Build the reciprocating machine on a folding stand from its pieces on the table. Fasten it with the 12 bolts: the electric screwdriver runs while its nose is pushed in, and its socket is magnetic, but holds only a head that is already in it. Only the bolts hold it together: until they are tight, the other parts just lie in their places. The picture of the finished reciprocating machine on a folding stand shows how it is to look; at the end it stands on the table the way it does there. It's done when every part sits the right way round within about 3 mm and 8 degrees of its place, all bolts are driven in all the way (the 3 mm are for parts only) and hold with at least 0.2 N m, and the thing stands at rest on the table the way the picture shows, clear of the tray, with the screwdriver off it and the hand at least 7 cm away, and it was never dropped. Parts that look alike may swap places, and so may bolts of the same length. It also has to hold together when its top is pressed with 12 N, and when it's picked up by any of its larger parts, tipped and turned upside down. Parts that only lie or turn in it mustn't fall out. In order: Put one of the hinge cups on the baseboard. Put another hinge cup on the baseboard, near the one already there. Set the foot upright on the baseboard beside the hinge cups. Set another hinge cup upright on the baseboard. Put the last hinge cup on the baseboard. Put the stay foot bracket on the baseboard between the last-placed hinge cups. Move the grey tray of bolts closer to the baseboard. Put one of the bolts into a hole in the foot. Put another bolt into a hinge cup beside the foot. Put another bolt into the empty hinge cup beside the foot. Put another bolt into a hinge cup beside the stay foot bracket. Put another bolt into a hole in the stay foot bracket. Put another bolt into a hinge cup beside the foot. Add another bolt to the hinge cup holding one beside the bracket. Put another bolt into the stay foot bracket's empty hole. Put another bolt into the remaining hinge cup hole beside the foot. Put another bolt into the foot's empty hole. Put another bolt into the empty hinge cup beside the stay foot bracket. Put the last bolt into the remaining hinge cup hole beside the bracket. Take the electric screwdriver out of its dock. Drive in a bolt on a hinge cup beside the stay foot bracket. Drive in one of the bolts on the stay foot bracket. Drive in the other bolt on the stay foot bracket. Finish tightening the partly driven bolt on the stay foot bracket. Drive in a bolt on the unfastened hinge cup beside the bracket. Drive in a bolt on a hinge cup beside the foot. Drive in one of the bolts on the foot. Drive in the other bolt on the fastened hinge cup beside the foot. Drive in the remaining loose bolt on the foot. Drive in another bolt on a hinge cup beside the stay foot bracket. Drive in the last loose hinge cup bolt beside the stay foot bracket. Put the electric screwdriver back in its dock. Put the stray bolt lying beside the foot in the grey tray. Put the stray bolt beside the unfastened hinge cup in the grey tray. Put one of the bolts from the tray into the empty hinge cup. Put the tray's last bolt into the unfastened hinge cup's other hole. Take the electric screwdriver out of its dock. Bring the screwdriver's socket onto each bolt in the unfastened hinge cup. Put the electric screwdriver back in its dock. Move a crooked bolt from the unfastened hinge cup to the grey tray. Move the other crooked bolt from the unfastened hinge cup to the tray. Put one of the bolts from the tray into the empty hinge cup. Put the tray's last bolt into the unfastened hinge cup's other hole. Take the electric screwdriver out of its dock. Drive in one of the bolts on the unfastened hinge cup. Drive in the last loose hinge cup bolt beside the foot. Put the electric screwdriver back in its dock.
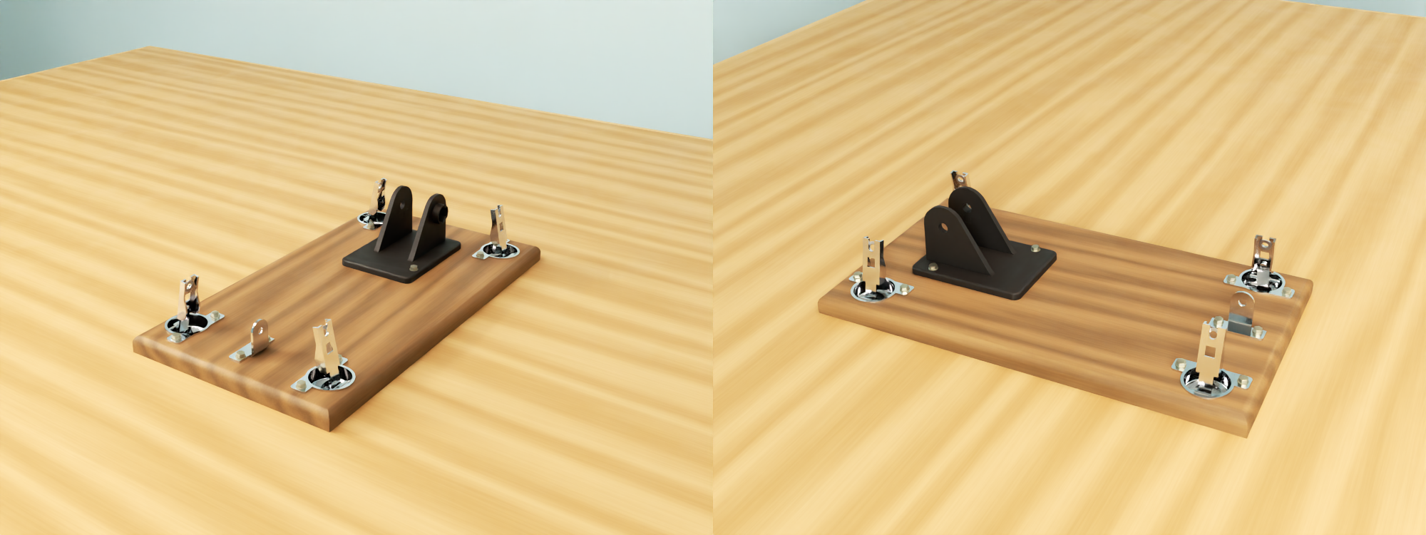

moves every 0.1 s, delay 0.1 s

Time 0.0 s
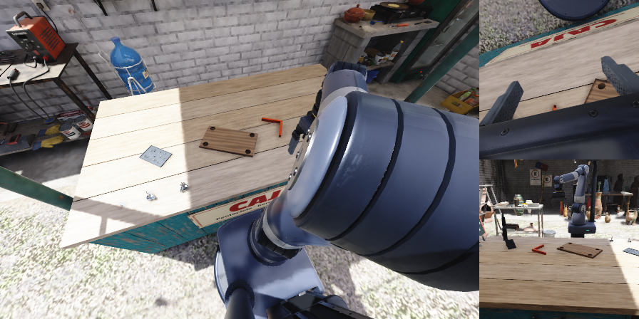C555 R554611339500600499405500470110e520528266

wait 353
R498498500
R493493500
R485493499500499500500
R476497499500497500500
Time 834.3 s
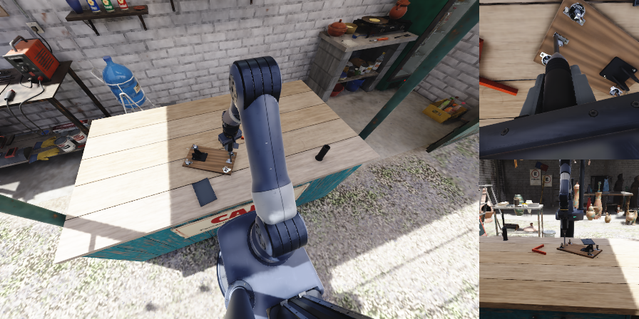C555 R485672390491599513418500443033e507547333

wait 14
R500503499
hold
R500503499
hold
R500503499
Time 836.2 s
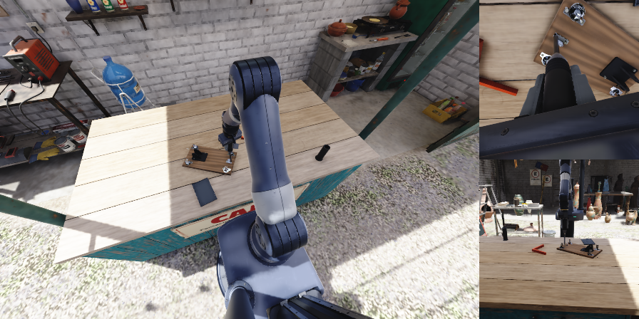C555 R485672390491599513418500443033e507548333

R500504499
hold
hold
hold
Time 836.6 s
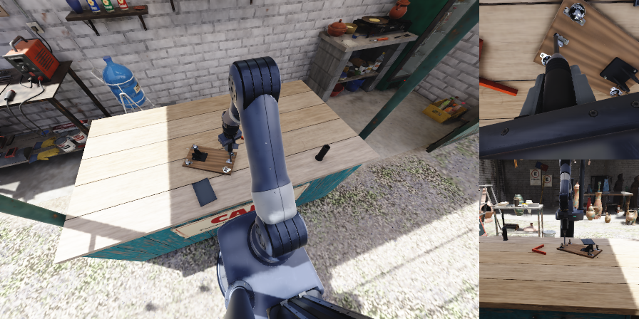C555 R485672390491599513418501443033e507548333

hold
hold
hold
hold
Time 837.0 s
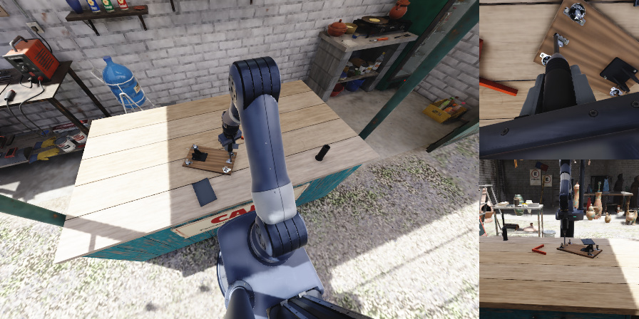C555 R485672390491599513418501443033e507548333

hold
hold
hold
hold
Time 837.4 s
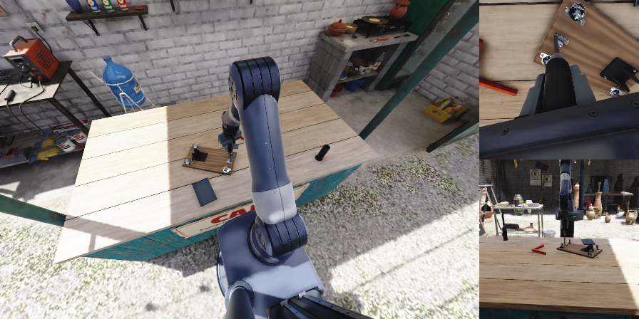C555 R485672390491599513418501443033e507548333

hold
hold
hold
hold
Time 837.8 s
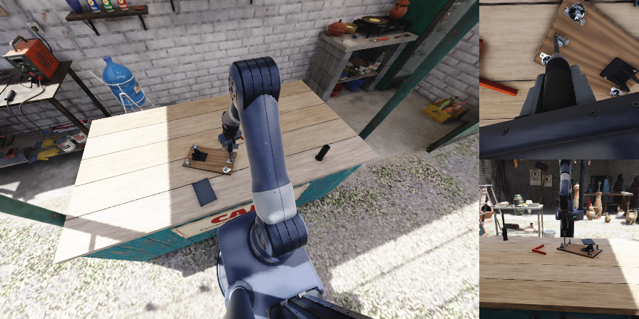C555 R485672390491599513418501443033e507548333

hold
hold
hold
hold
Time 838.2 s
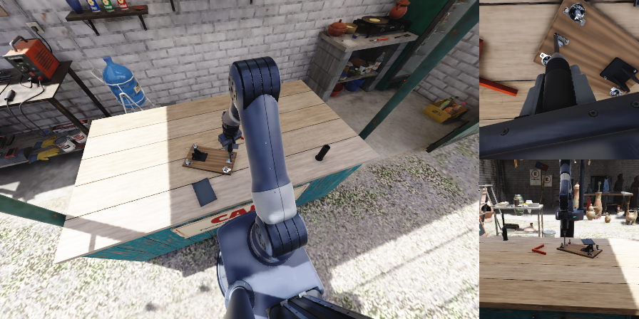C555 R485672390491599513418501443033e507548333

hold
hold
hold
hold
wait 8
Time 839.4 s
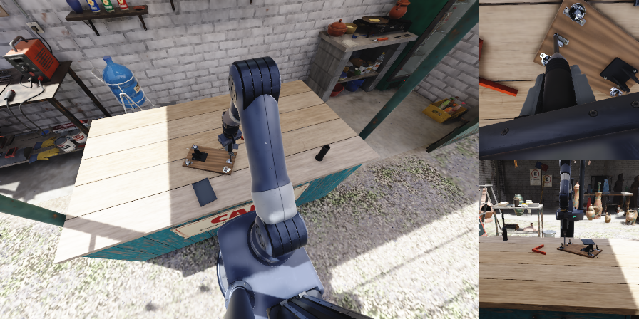C555 R485672390491599513418501443033e507548333

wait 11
R499500498501500500500
R497499497502500498500
R494500495503500495500
R491501493505499493500
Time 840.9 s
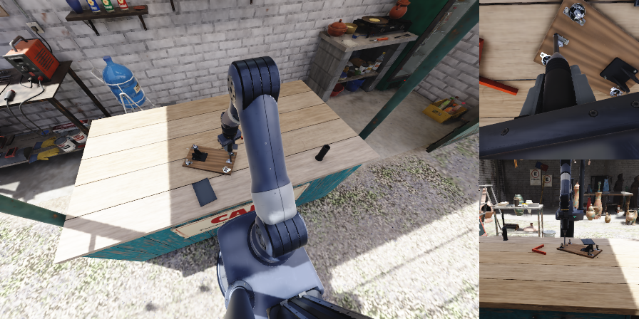C555 R484672390493599515418503443033e506547332

R489502491506499491500
R487502490507500490500
R487504490507500489500
R488504491507500490500
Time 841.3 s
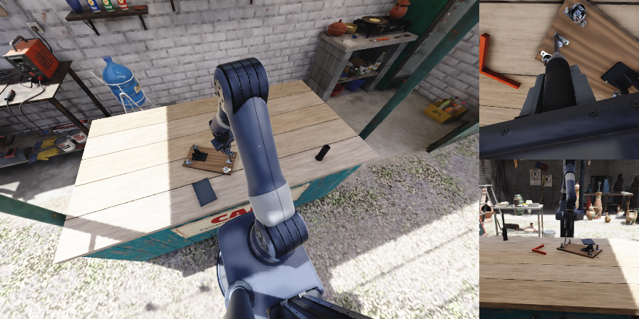C555 R480673387507597524420520444033e499547329

R490504492506500491500
R491504493505500492500
R494503495504500495500
R496501496503500497500
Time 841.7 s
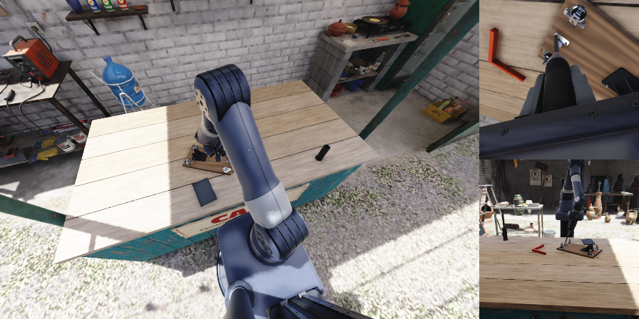C556 R478676378521592534424537446033e494551320

R498499497501500499500
R498497498
R499495498
R500494498
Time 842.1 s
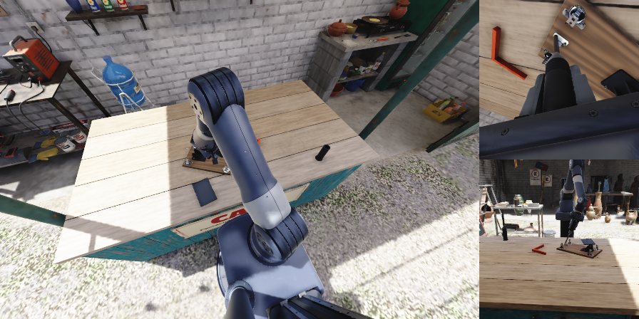C556 R476677376524590536425541447033e491552319

R500492498499500501500
R500488499
R500482501499500502500
R501478503498500503500
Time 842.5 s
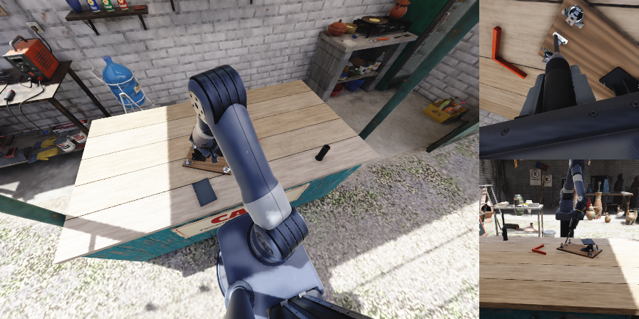C556 R476673376523591535425539447033e493550318

R503478506497500506500
R506480509495500508500
R508482511493500510500
R508485512492500511500
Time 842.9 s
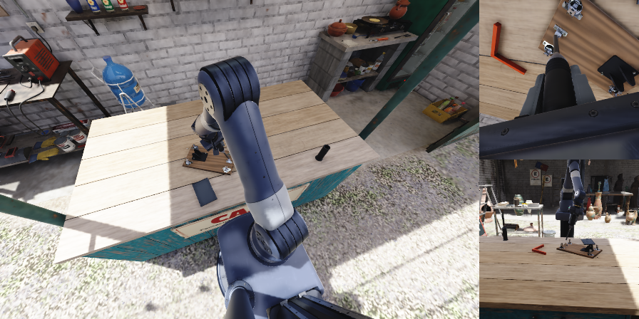C556 R477665379515594530422530445033e500545315

R508488512493500511500
R507492511494500510500
R506496510494500509500
R506500508495500508500
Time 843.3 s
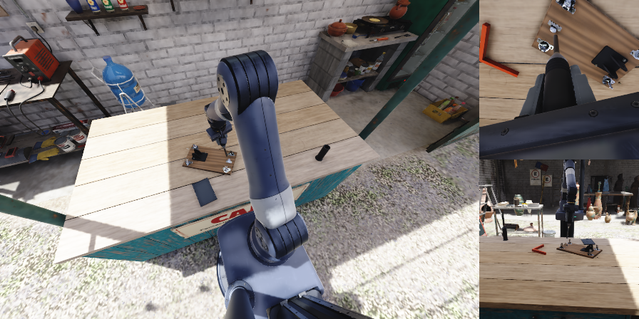C555 R476658390497598517418508443033e505542325

R504505505497500505500
R502506503499500502500
R501503501
R501500499
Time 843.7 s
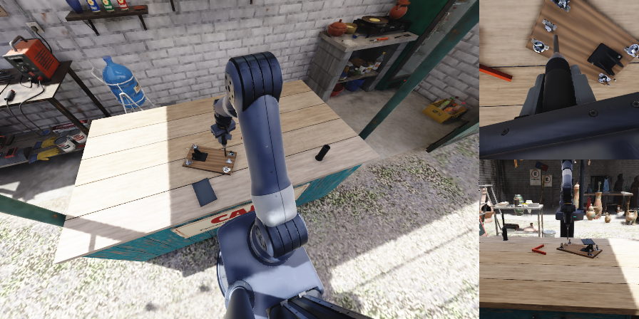C555 R477660392491599513418500443033e506544327

hold
hold
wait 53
R501499499
R502502498
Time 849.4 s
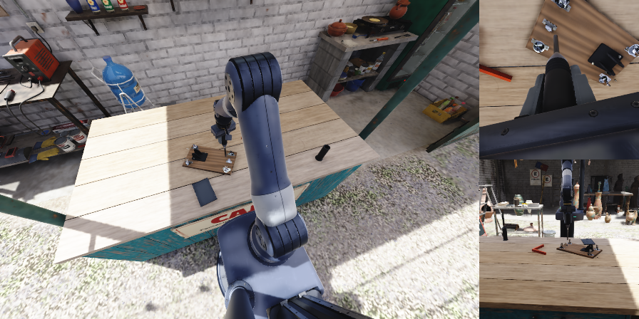C555 R478660392491599513418500443033e506544328

R503506496
R502509496
R501510498
R501510499
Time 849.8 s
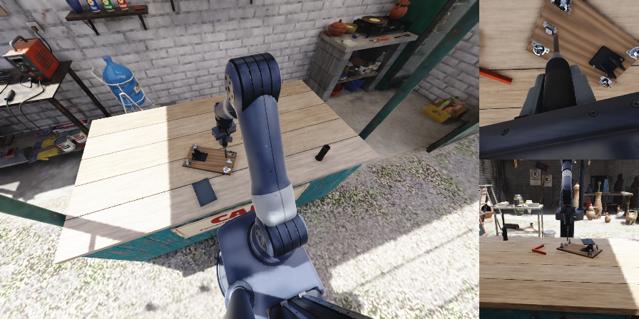C555 R478663392491599513418500443033e506545329

R501509499
R501507499
R501506499
R501504499
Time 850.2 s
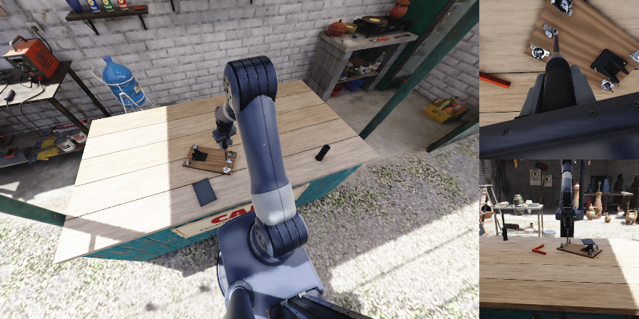C555 R478668391491599513418500443033e505547331

R500502499
R500501499
R501501499
R501501499
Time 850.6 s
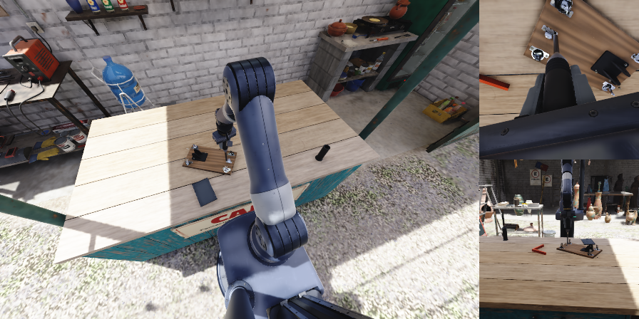C555 R478670391491599513418500443033e504548332

R501501499
R501501499
R501501499
R501501499
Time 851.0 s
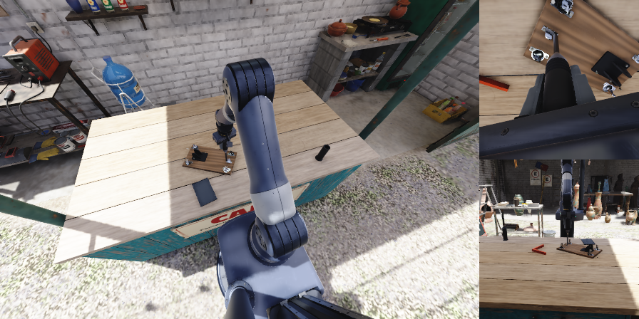C555 R478671391491599513418501443033e504548332

R500502499
R501503499
R501504500
hold
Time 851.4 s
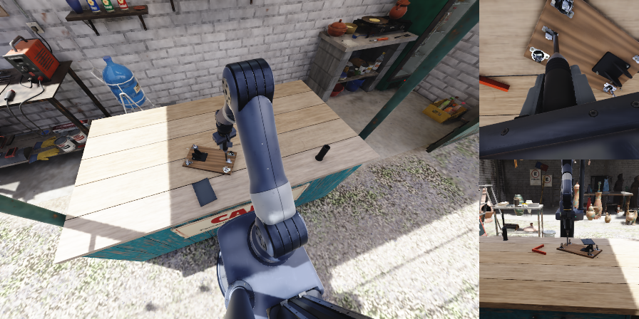C555 R478671392492599513418501443033e504549333

hold
R500502499500500501500
hold
R500503498
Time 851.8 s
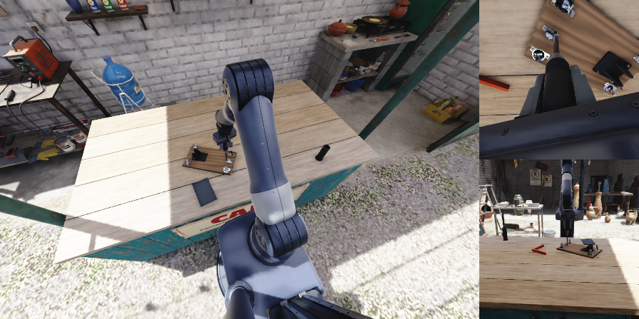C555 R478671392491599514418501443033e504549333

hold
hold
R499502498
hold
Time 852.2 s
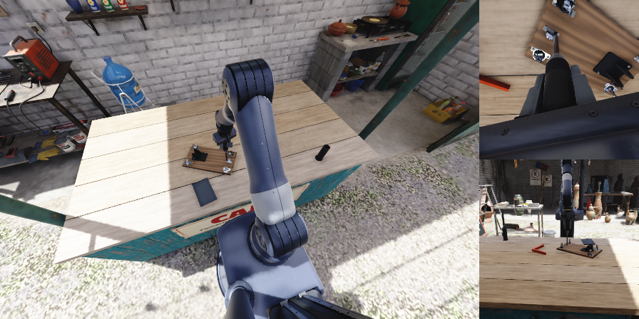C555 R478672392492599514418501443033e504549333

hold
hold
hold
hold
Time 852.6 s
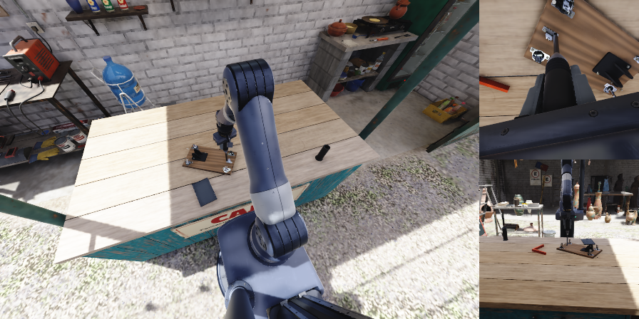C555 R478672392491599513418501443033e504549333

hold
R500502499
R500503499
hold
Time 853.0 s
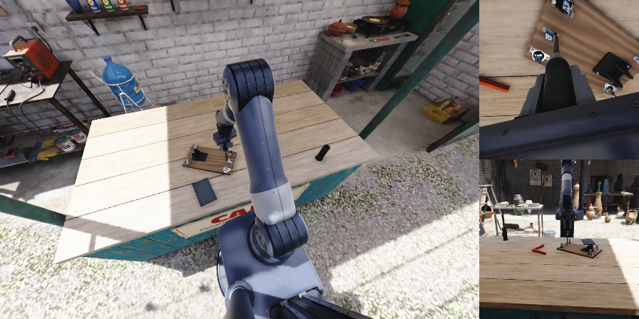C555 R478672392491599513418501443033e504549333

R500503499
hold
R500503499
R500504499
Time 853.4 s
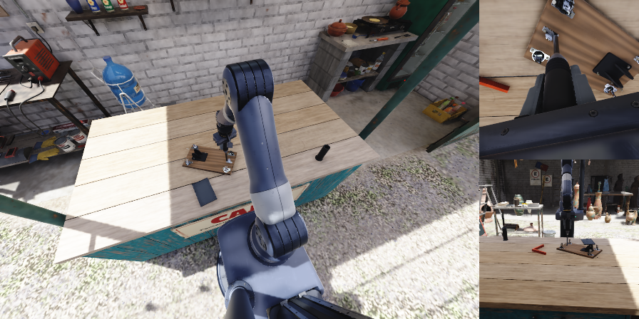C555 R478672392491599513418501443033e504549333

hold
hold
hold
hold
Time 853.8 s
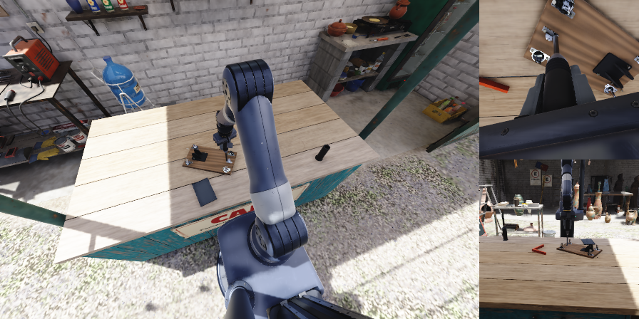C555 R478672392491599513418501443033e504549334

hold
hold
hold
R500503499
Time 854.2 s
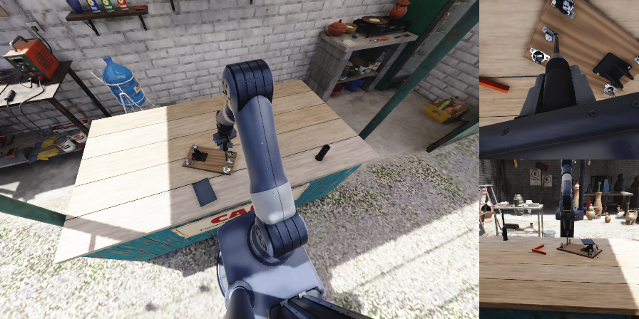C555 R478672392491599513418501443033e504549334

hold
hold
R500503499
hold
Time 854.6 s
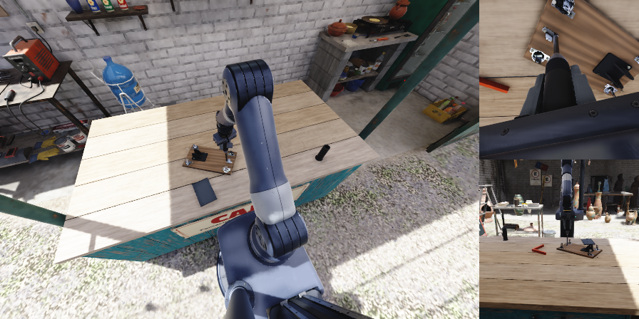C555 R478673392491599513418501443033e504549334

hold
R500503499
hold
hold
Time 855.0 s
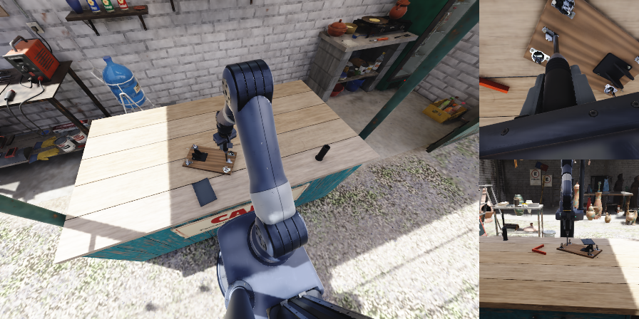C555 R478673392491599513418501443033e504549334

R500504499
hold
hold
hold
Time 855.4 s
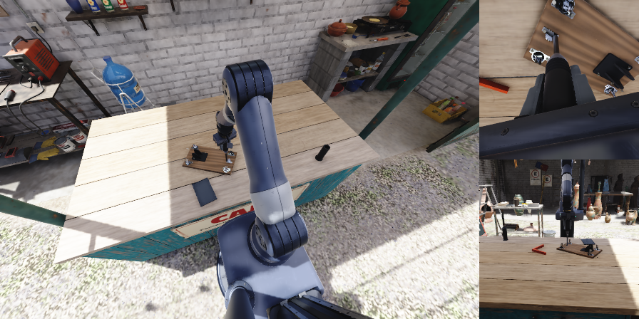C555 R478673392491599513418501443033e504550334

hold
hold
hold
hold
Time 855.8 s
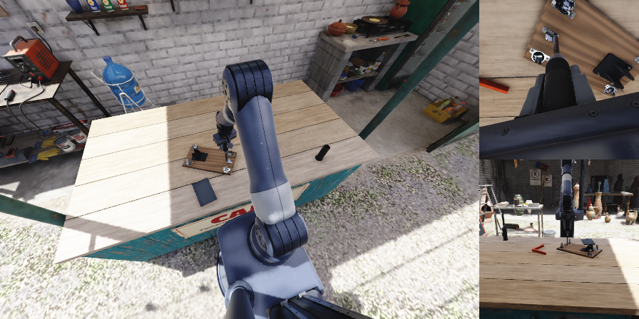C555 R478673392491599513418501443033e504550334

hold
R500503499
hold
hold
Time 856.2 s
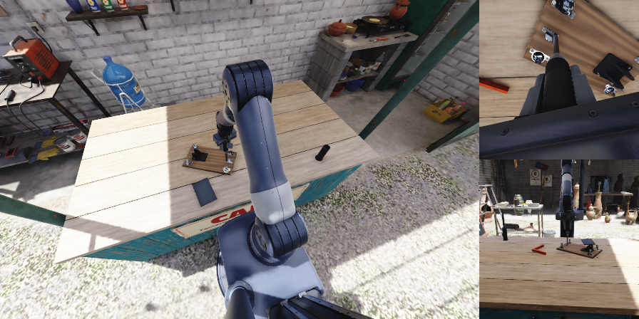C555 R478673392491599513418501443033e504550334

R500503499
hold
hold
R500503499
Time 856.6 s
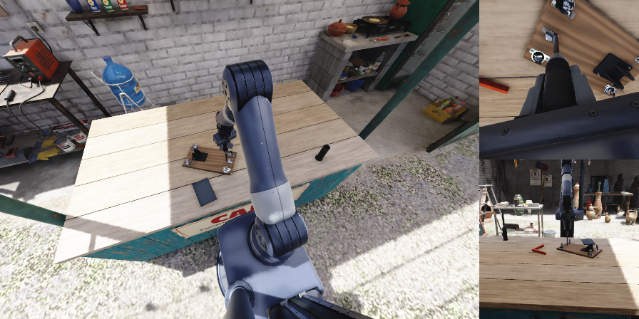C555 R478673392491599514418501442033e504550334

hold
hold
hold
hold
